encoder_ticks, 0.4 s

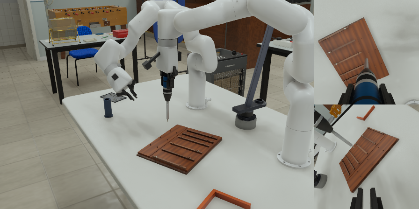R joints 9 19 -26 113 50 93 -98, 491 -256 182, -25 79 -56, 79 -17 -59, 10. L joints 35 6 11 98 -1 75 46, 423 -37 298, 1 -2 -100, 0 -100 2, 37. Camera 1018 978 688, -44 -81 -39, -88 48 -3
2154,2264,1758,3329,2621,3102,937,10,2448,2121,2170,3162,2037,2897,2573,37

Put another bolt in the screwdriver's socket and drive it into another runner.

2164,2196,1696,3348,2535,3080,1275,10,2439,1907,2165,3434,2076,2843,2544,27
